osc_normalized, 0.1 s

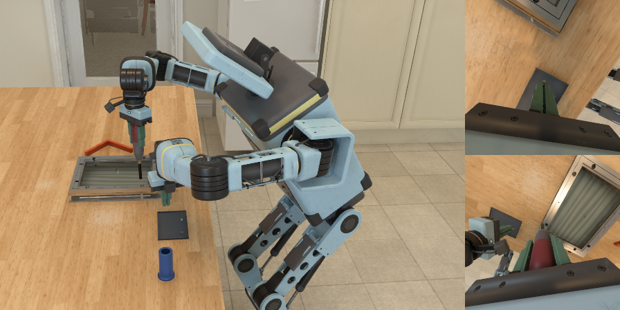R 479 -174 223, 0 8 -100, 41 -91 -7, 34. L 427 -34 63, 0 -18 -98, -100 0 0, 2. Base. Camera 808 1388 1043, -35 -81 -48, -93 38 4

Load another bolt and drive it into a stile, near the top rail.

[0.044, 0.022, 0.056, 0.095, 0.002, 0.001, 0.55, 0.086, -0.054, 0.046, -0.204, -0.001, -0.008, 0.95, 0.000, 0.000, 0.000]
